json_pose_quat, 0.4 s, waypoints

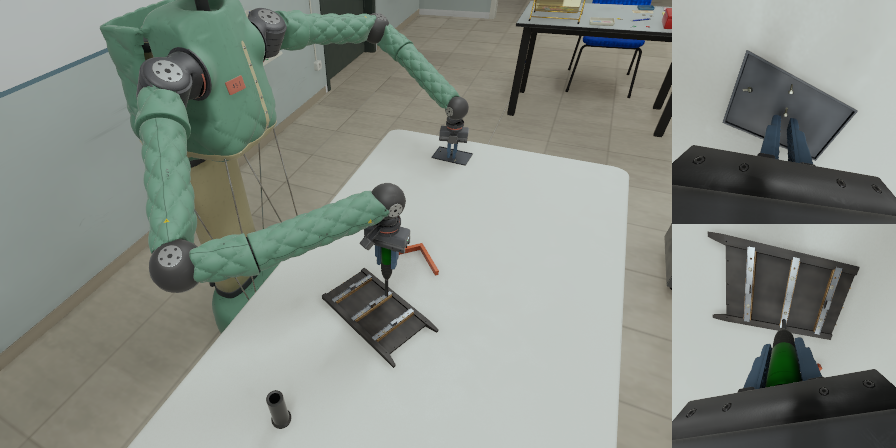R 749 -259 159, -1 0 -100, -100 0 1, 31. L 700 556 15, 0 0 -100, 98 19 -1, 11. Camera 1070 -1028 1011, -40 65 -65, 88 46 -8
{"right": {"position": [0.749, -0.259, 0.159], "rotation": [0.002, 0.708, -0.706, -0.003], "gripper": 0.031}, "left": {"position": [0.700, 0.556, 0.015], "rotation": [0.001, -0.637, -0.771, 0.003], "gripper": 0.011}}

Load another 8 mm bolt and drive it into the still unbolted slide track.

{"right": {"position": [0.749, -0.258, 0.155], "rotation": [0.001, 0.708, -0.706, 0.000], "gripper": 0.000}, "left": {"position": [0.697, 0.565, 0.021], "rotation": [0.001, -0.632, -0.775, 0.001]}}
